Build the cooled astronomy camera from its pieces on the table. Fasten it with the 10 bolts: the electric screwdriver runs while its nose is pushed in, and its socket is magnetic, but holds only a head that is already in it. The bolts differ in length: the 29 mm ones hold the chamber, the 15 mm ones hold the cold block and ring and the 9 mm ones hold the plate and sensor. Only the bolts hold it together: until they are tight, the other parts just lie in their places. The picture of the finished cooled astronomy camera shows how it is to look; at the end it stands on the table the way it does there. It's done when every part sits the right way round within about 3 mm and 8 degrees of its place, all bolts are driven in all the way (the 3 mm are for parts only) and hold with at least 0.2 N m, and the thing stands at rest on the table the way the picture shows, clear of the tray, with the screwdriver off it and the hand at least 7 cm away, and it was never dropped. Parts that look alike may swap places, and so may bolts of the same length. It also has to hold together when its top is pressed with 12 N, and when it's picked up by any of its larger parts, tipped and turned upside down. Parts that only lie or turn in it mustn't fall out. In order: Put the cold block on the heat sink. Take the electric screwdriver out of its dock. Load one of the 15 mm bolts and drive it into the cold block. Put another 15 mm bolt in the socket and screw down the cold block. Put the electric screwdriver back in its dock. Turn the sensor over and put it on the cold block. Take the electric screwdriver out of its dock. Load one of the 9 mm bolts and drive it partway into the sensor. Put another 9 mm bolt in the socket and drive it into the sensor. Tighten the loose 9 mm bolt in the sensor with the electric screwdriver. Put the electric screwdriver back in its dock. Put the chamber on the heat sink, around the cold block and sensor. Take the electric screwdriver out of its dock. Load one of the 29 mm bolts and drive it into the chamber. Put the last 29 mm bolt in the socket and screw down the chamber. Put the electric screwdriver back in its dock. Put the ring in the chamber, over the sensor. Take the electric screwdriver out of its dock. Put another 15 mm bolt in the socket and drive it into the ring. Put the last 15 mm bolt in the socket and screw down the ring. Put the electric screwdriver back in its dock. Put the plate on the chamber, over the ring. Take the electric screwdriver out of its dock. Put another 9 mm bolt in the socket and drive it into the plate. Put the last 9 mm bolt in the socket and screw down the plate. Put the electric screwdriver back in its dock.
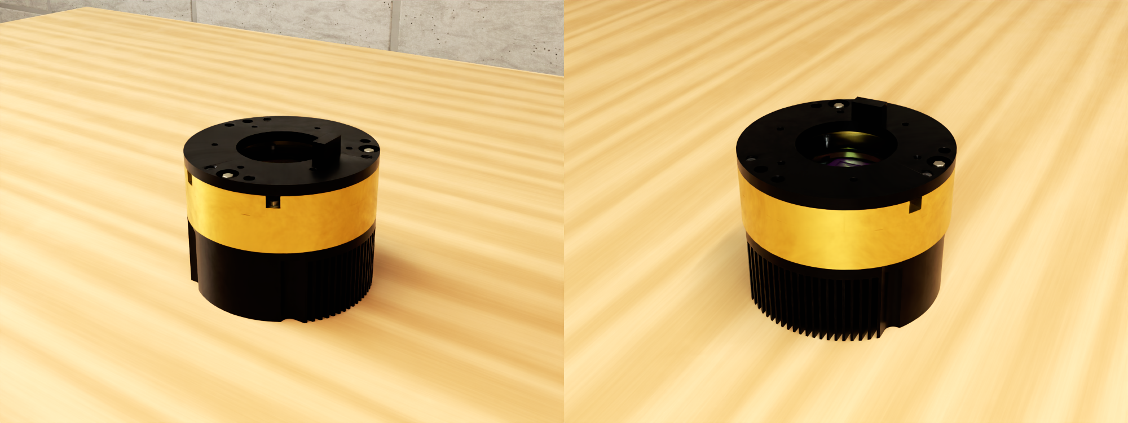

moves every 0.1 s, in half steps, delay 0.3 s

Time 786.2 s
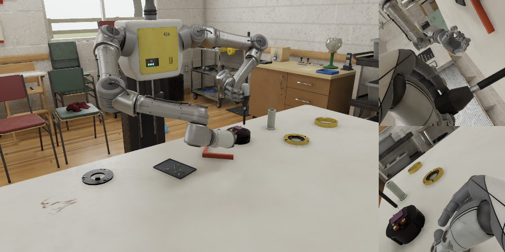C520 R532625546502543590599511492000t518539622i519562624m507547581r489544572e427572526 L560596597570512429571499570027t515472634i525430635m507429635r490429631e593550709

Lt497469489
Lt497469489
L496500501t497469489
L496504501t497469489
L498506500t497469489
L498506500t497469489
L498504500t497469489
L498504502t497469489
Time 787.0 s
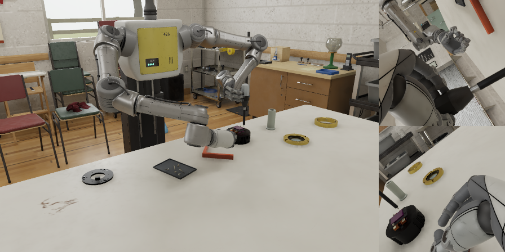C520 R532625546502543590599511492000t518539622i519562624m507547581r489544572e427572526 L560597597570512429571499570027t515472634i525430635m507429635r490429631e593551709

Lt497469489
L496500501t497469489
Lt497469489
Lt497469489
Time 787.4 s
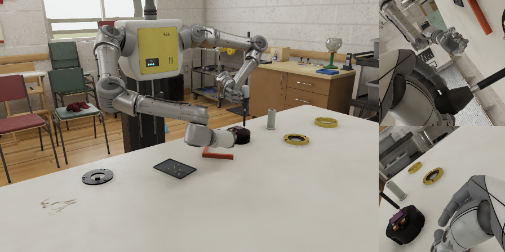C520 R532625546502543590599511492000t518539622i519562624m507547581r489544572e427572526 L561598597570512429571499570027t515472634i525430635m507429635r490429631e593551709

Lt497469489
Lt497469489
Lt497469489
Lt497469489
Lt497469489
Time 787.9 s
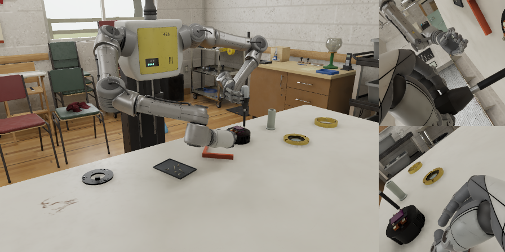C520 R532625546502543590599510492000t518539622i519562624m507547581r489544572e427572526 L560598597570512429571499570027t515472634i525430635m507429635r490429631e593552709

Lt497469489
Lt497469489
Lt497469489
Lt497469489
Lt497469489
Lt497469489
Lt497469489
Lt498469489
Lt498469489
Lt498469489
Lt498469489
Lt498469489
Lt498469489
Lt498469489
Lt498469489
Lt498469489
Lt498469489
Lt498469489
Lt498469489
Lt498469489
Lt498469489
Lt498469489
Lt498469489
Lt498469489
Lt498469489
Lt498469489
Lt498469489
Lt498469489
L498498500t498469489
L496494499t498469489
L496492497t498469489
L496492499t498469489
Lt498469489
Lt498469489
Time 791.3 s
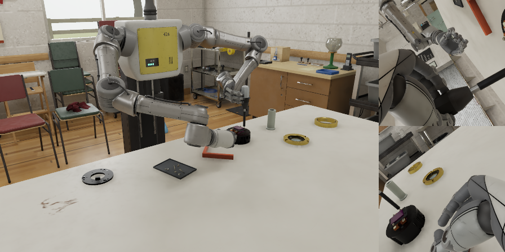C520 R532625546502543590599511492000t518539622i519562624m507547581r489544572e427572526 L560598597569512429572499570027t515472634i525430635m507429635r490429631e593551709

Lt498469489
L498500502t498469489r499505499
L498502502t498469489
Lt498469489
